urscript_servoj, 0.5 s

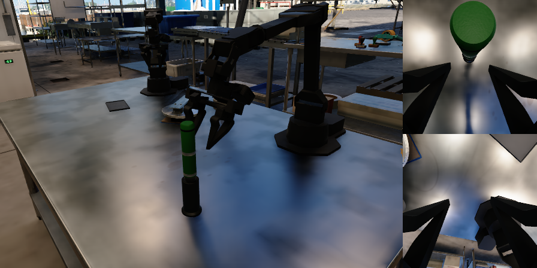R joints 56 -28 124 0 84 -144, 178 -296 186, 0 0 -100, 34 -94 0, 62. L joints -4 11 88 2 59 -4, 547 496 171, 37 0 -93, 0 -100 0, 58. Camera 915 945 438, -58 -71 -40, -77 64 -3
servoj([0.9747, -0.4843, 2.1602, -0.0020, 1.4696, -2.5182]) # right
rq_move(15) # right
servoj([-0.0622, 0.1948, 1.5440, 0.0267, 1.0240, -0.0774]) # left
rq_move(32) # left

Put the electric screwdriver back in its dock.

servoj([-0.0687, 0.0674, 1.6801, 0.0268, 1.0127, -0.0831]) # left
